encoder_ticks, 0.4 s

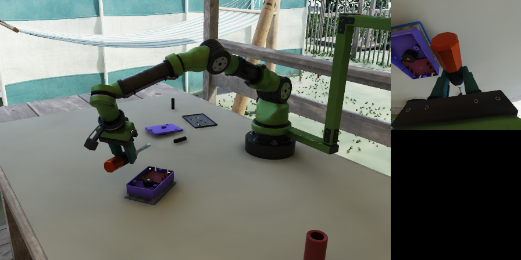R joints -11 60 -28 55 -26 105 103, 501 -66 73, -33 -23 -91, 56 -83 1, 33. Camera 923 906 548, -53 -77 -35, -83 56 1
1925,2725,1735,2673,1753,3246,3223,33

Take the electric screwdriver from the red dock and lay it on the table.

1989,2829,1718,2580,1726,3315,3201,23
